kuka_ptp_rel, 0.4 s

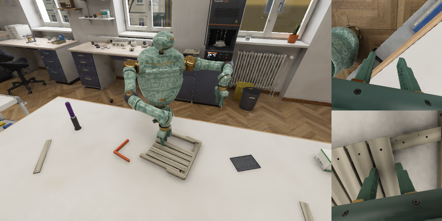R joints 84 10 -79 56 -143 107 142, 612 -92 40, -2 -2 -100, -75 66 0, 33. L joints 71 80 -57 120 125 -116 -9, 413 390 151, 1 0 -100, 100 7 1, 41. Torso joints 248. Base. Camera 1330 -247 823, -79 18 -58, 22 97 0

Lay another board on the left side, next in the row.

R: GRIP(47.6)
